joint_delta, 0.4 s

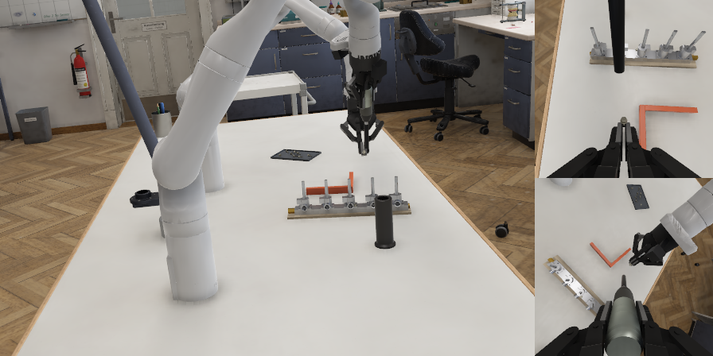R joints 4 33 -43 79 4 55 89, 503 47 293, 6 44 -90, 77 56 32, 32. L joints -36 55 -60 97 21 49 75, 518 201 116, -7 -49 -87, -99 13 0, 3. Camera 217 -1520 623, 1 95 -31, 99 -4 -10

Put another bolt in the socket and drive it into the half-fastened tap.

R481525483527487429529490 L514518493481490494500497
